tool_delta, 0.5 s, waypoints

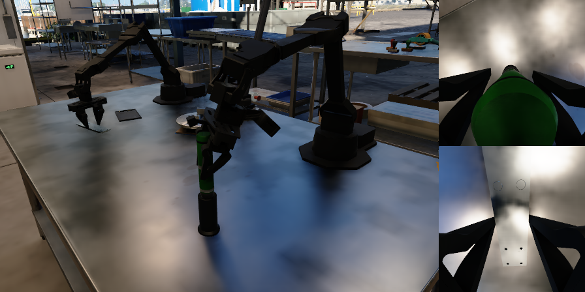R -530 426 1223, 0 100 0, -60 0 -80, 43. L -37 287 556, -33 94 -6, -17 0 99, 58. Camera 438, -1 40 92, 100 3 0

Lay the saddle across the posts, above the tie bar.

R501499485501500499490 L481501484500500500503
